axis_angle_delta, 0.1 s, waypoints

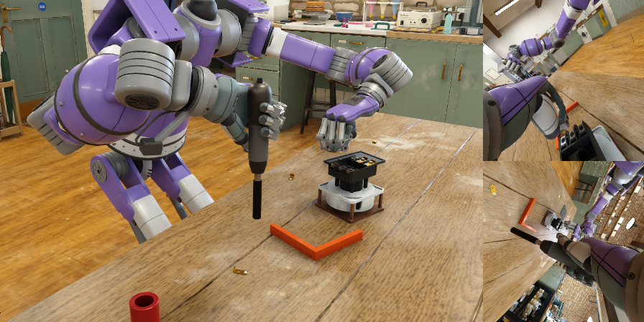R 573 -377 1042, 87 35 -36, -42 90 -15, 0, tips 65 96 79, 21 36 80, 5 32 72, -11 30 66. L 487 -43 900, -5 -28 -96, 36 89 -28, 0, tips 18 -41 105, 19 -53 107, 7 -45 63, -10 -43 56. Base. Camera 883 -948 1254, -53 77 -36, 82 57 0

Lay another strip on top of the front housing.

right position: -0.1 0.0 0.1; rotation: -0.34 0.76 0.56 0.4; thumb: -0.1 0.0 0.1; index: 0.0 0.0 -0.2; middle: 0.0 0.1 -0.3; ring: 0.0 0.2 -0.3
left position: 1.9 1.1 -1.2; rotation: -0.27 0.04 0.96 8.5; thumb: 0.1 -0.2 -0.2; index: 0.1 0.4 -0.2; middle: 0.0 0.0 0.0; ring: 0.0 0.0 0.0
base: 0.0 0.0 0.0
